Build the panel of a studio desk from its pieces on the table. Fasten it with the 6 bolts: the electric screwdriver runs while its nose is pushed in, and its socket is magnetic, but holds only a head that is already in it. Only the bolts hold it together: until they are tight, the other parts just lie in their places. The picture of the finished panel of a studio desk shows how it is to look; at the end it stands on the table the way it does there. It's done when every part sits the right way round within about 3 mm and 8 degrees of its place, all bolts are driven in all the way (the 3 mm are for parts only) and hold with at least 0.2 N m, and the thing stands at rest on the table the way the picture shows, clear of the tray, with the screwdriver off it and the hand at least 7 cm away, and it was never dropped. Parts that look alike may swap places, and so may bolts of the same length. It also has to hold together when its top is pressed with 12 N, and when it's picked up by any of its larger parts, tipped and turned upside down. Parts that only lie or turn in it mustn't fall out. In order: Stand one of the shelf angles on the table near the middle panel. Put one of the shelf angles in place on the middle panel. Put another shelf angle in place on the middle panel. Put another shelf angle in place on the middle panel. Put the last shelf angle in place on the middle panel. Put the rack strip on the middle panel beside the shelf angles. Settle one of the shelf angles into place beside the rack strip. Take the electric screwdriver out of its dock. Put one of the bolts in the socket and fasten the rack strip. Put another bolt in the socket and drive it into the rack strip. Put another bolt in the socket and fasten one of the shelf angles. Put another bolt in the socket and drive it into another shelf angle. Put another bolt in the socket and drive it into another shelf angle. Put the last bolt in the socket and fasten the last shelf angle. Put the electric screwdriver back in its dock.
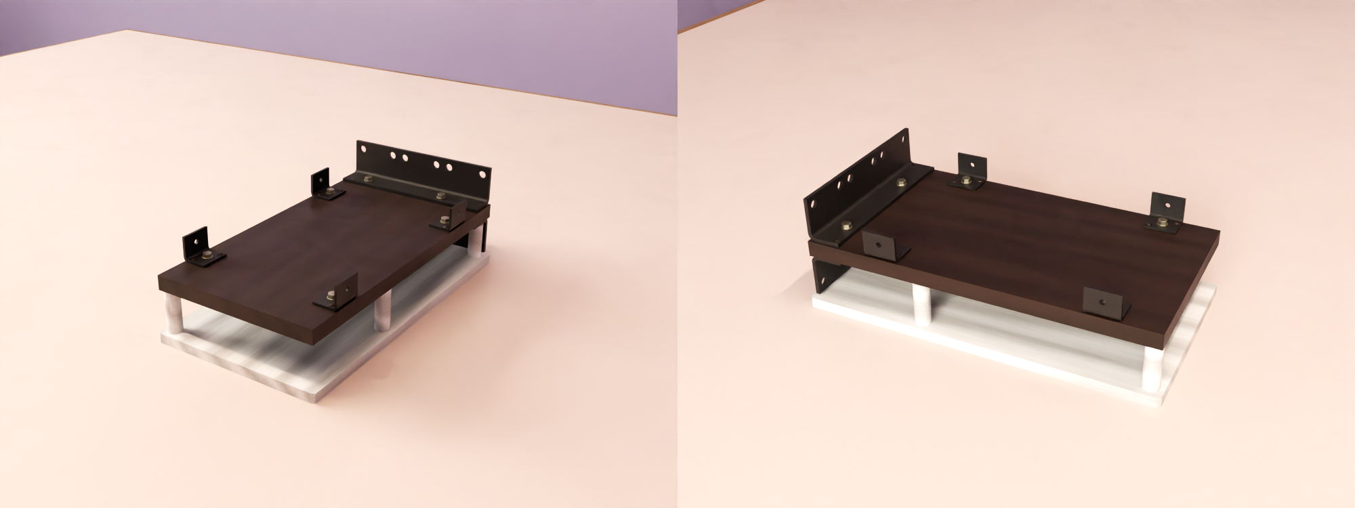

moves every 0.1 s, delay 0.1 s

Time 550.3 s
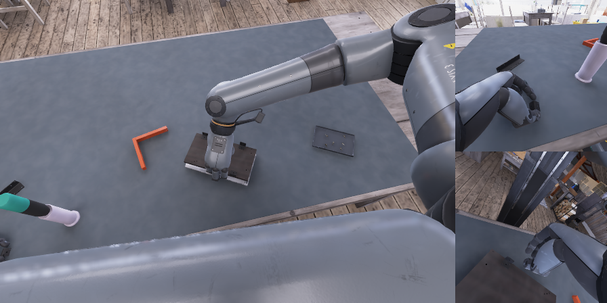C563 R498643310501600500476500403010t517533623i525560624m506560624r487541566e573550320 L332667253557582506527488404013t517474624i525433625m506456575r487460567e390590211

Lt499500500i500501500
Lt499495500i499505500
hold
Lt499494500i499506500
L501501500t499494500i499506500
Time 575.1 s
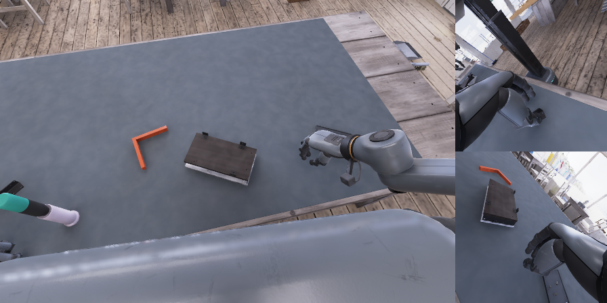C563 R562641317498600499438500578010t517534623i525560624m506560624r487541566e625534256 L342661256498600500406498534031t517477624i526429625m506429625r487460567e381578215

L499483518t500497500i500504500m500503500
L499487517t500494498i500504499m500503499r500500499
L499493511t501489497i500506498m500506498r500500497
Lt501483495i499509498m500509497
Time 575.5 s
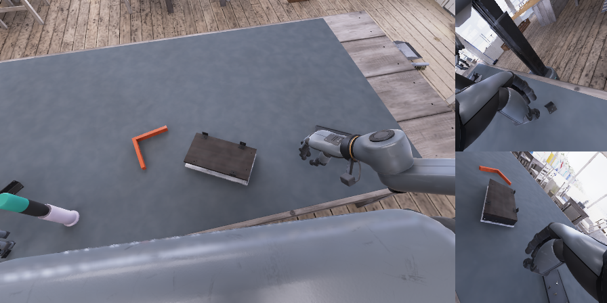C563 R562641316498600499438500578010t517534623i525560624m506560624r487541566e625534255 L342655262498600500406498534013t517466623i525437624m506436624r487460565e379577217

Lr500500497
Li500504499m500504499r500500497
Lt500496499i500503499m500503500r500500497
Lm500502500r500500497
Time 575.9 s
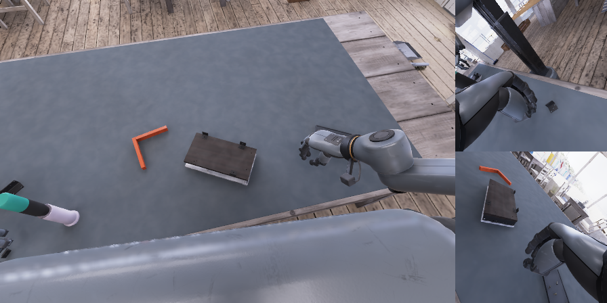C563 R562641317498600499437500578010t517534623i525560624m506560624r487541566e625534256 L341655262498600500406498534000t518455620i524443623m506444622r487460561e379577218

Lr500500497
Lt499512504i500497502m500496503r500500506
Lr500500506
Lm500496502r500500506
Li500499500
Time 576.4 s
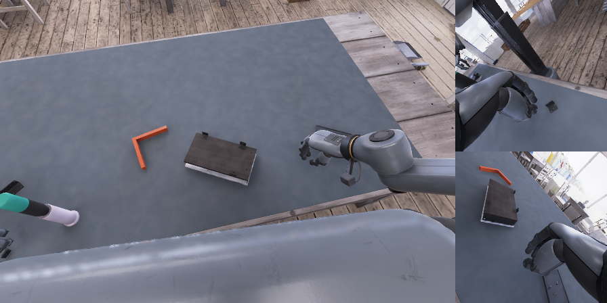C563 R562641317498600499437500578010t517534623i525560624m506560624r487541566e625534256 L342655262498600500406498534007t517464623i525440625m506441625r487460565e379577217

hold
hold
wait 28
L499501497
L497503488
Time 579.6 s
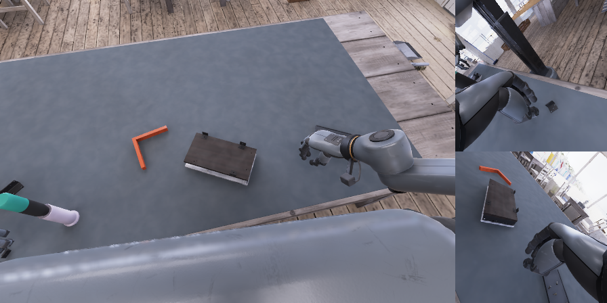C563 R562641317498600499437500578010t517534623i525560624m506560624r487541566e625534255 L341656261498600500406498534010t516466624i525440625m506440625r487460566e379577217

L495507481
L495510483
L497511490501500500500
L499506496
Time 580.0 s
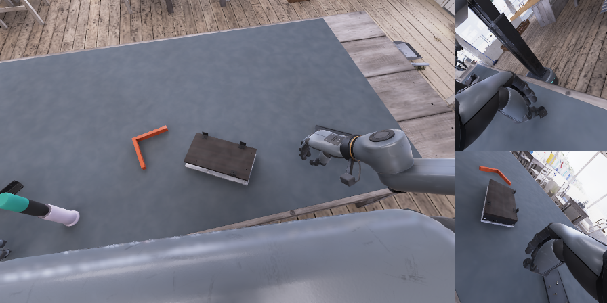C563 R562641317498600499437500578010t517534623i525560624m506560624r487541566e625534256 L340660255498600501406498534010t517466624i525440625m506440625r487460566e380577216

L500501499500500500500
hold
hold
hold
L500502501
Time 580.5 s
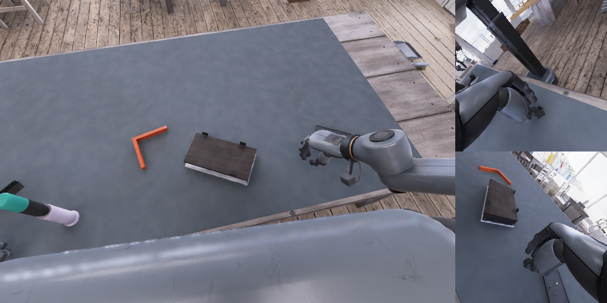C563 R562641317498600499438500578010t517534623i525560624m506560624r487541566e625534256 L339660255498600501406498534010t517466624i525440625m506440625r487460566e380578216

L500503501
L500504500
L500505499
L500505499
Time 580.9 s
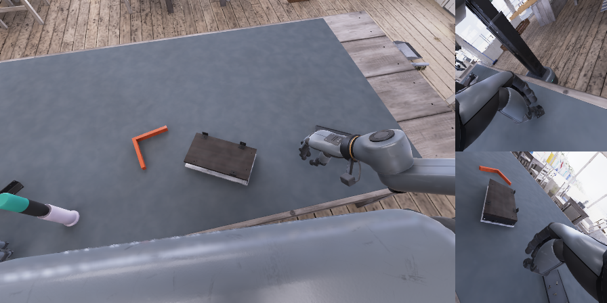C563 R562641316498600499437500578010t517534623i525560624m506560624r487541566e625534255 L339661255498600501406498534010t517466624i525440625m506440625r487460566e380578217

L500504500
L500504500
L500505500
L500504500
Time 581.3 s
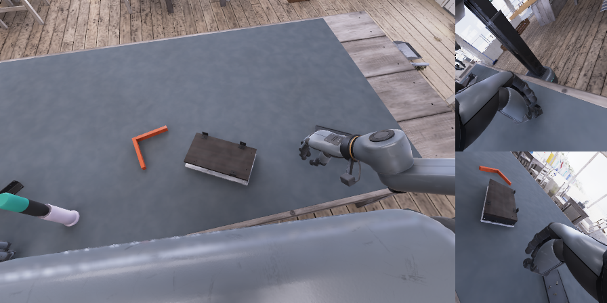C563 R562641317498600499437500578010t517534623i525560624m506560624r487541566e625534255 L339663255499600501406498534010t517466624i525440625m506440625r487460566e381580218

L500502500
L500502500
L500502500
L500502501
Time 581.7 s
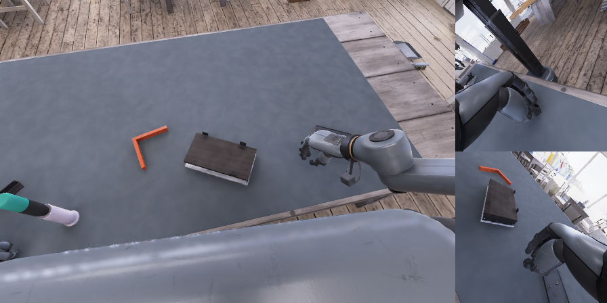C563 R562641317498600499438500578010t517534623i525560624m506560624r487541566e625534256 L339665255498600501406498534010t517466624i525440625m506440625r487460566e381580218

L500502501
L500503500
L500500500
hold
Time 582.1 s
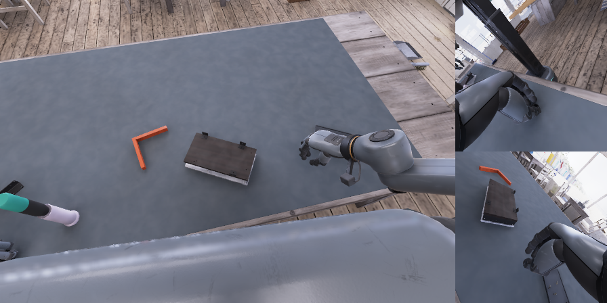C563 R561641317498600499437500578010t517534623i525560624m506560624r487541566e625534256 L339665255498600501406498534010t517466623i525440625m506440625r487460566e381580219

hold
hold
hold
hold
Lt500496500i500504500m500504500
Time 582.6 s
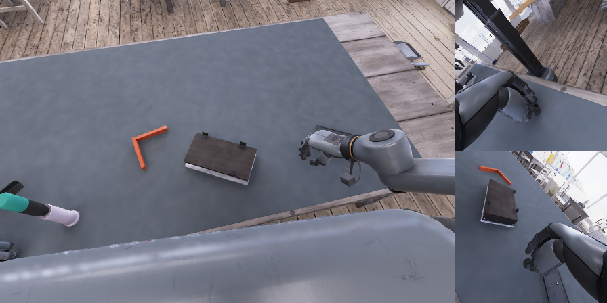C563 R562641317498600499437500578010t517534623i525560624m506560624r487541566e625534256 L339665255498600501406498534010t517466624i525440625m506440625r487460566e381580219

Lt500495500i500505500m500505500
Lt500495500i500505500m500506500
Lt500495500i499506500m500506500
Lt500495500
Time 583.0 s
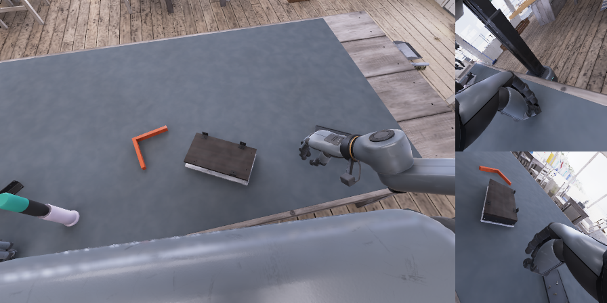C563 R562641317498600499437500578010t517534623i525560624m506560624r487541566e625534256 L339664255498600501406498534001t517463624i524445625m506445625r487460566e381580219

Lt501495498i500502499m500502498
Lt501489495i500504497m500504496r500500497
Lt502484493i500506496m500506495
Lt502485494m500506497r500500497
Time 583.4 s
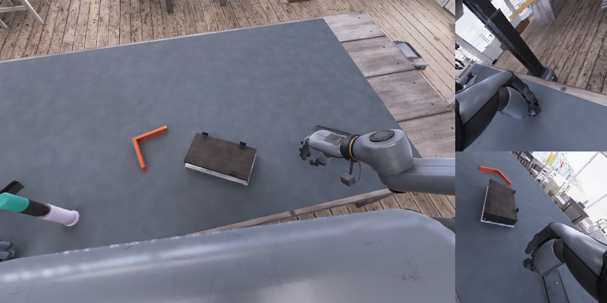C563 R562641317498600499437500578010t517534623i525560624m506560624r487541566e625534256 L339665255498600501406498534000t517461623i524446624m506447624r487460565e381580219

Lr500500497
Lt502487495r500500497
Lr500500497
Li499507497r500500497
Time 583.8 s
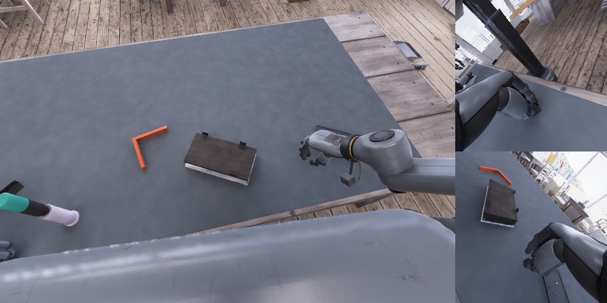C563 R562641317498600499437500578010t517534623i525560624m506560624r487541566e625534256 L339665255498600501406498534000t517460623i524446624m506447624r487460561e381580219

hold
Lr500499498
Lr500499498
hold
Lr500499499
Li499507498
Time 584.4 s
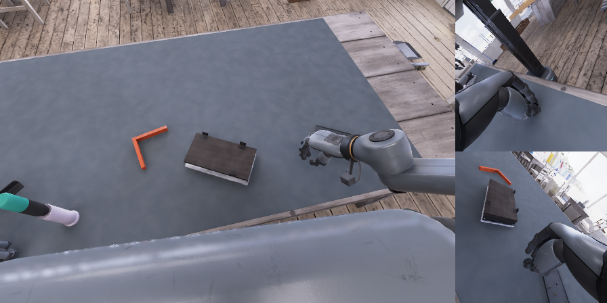C563 R562641317498600499437500578010t517534623i525560624m506560624r487541566e625534256 L339665255498600501406498534000t517460623i524446624m506446624r487459557e381580219

Lr500498499
hold
hold
Lm500506497
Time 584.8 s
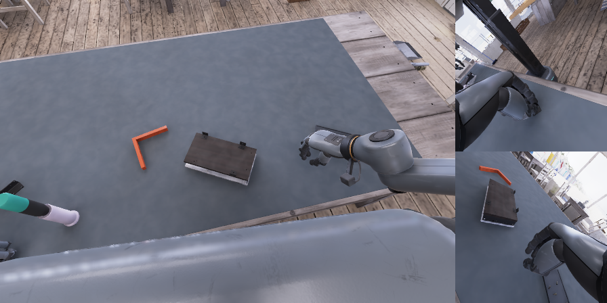C563 R562641317498600499437500578010t517534623i525560624m506560624r487541566e625534256 L339665255498600501406498534000t517460623i524446624m506447624r486457556e381580219

hold
hold
hold
Li499508497
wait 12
L500499500
L500492500
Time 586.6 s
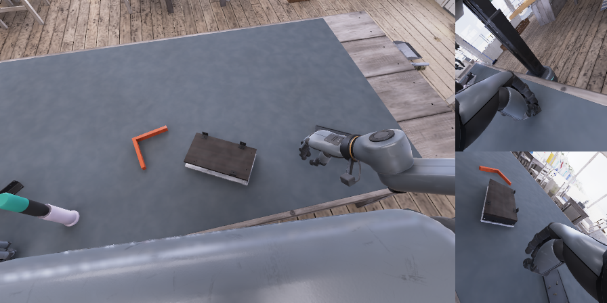C563 R562641317498600499437500578010t517534623i525560624m506560624r487541566e625534255 L339665255498600501406498534000t517460623i524446624m506447624r486457556e381580219

L500485500
L500482500
L500484500
L500491500
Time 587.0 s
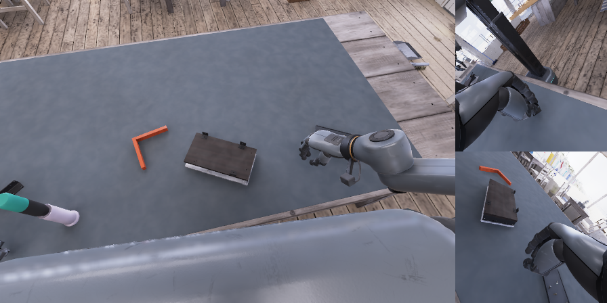C563 R562641317498600499438500578010t517534623i525560624m506560624r487541566e625534256 L339658255498600501406498534000t517460623i524446624m506447624r486457556e380577215

L500497500
hold
hold
hold
Le498497501
